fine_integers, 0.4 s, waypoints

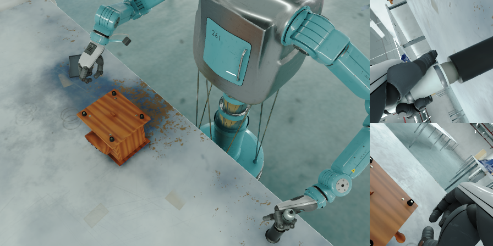R 516 -269 238, 16 3 -99, 97 18 16, 3, tips 18 34 107, 18 60 108, 6 43 74. L 425 524 141, 81 46 -37, -50 86 -4, 0, tips 66 -95 79, 21 -30 73, 5 -30 60. Base. Camera 807 525 1042, -41 -43 -80, -74 68 1
51552,-26855,23759,19399,23266,1923,310,1799,3381,10673,1817,6043,10816,607,4340,7428,42451,52364,14122,-5410,18878,3079,0,6605,-9527,7898,2079,-3012,7346,466,-2951,6028,0,0,0

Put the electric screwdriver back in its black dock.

51540,-26865,23774,19396,23257,1931,360,1797,3390,10672,1809,6000,10776,603,4352,7390,42433,52356,14200,-5409,18913,3082,0,6454,-9577,7931,2188,-4610,7446,477,-4546,7412,0,-5,0
